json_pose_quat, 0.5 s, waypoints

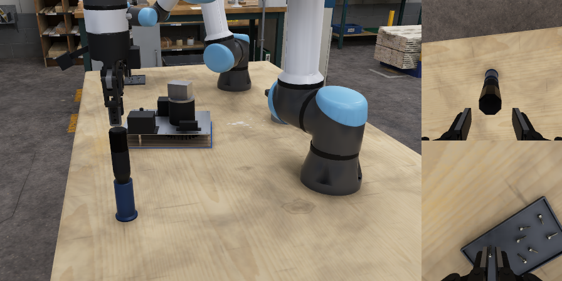R 510 -599 51, -1 0 -100, -63 -77 1, 8. L 568 451 245, 0 1 -100, -11 -99 -1, 52. Camera 562 1199 510, -22 -88 -41, -97 24 0
{"right": {"position": [0.510, -0.599, 0.051], "rotation": [0.002, 0.942, -0.336, -0.007], "gripper": 0.008}, "left": {"position": [0.568, 0.451, 0.245], "rotation": [0.005, -0.998, 0.055, 0.000], "gripper": 0.052}}

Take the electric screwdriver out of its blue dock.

{"right": {"position": [0.509, -0.597, 0.030], "rotation": [0.002, 0.935, -0.355, -0.007], "gripper": 0.009}, "left": {"position": [0.568, 0.453, 0.213], "rotation": [0.000, -0.998, 0.059, -0.004]}}
